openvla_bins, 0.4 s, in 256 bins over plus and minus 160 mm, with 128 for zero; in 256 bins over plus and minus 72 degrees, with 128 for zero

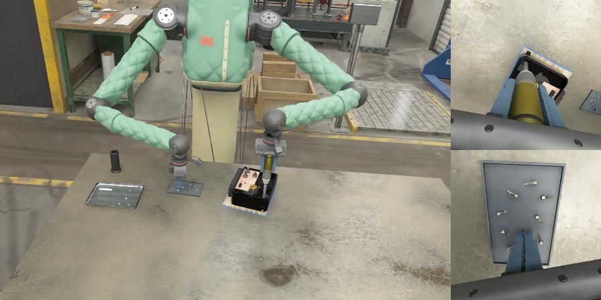R -199 158 1719, -5 86 51, 13 51 -85, 2. L 164 73 1523, -6 86 51, -100 -7 1, 34. Base. Camera 1041, 5 -86 -51

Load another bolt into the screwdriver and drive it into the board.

128 128 128 128 128 128 0 128 124 126 128 128 128 3 128 128 128
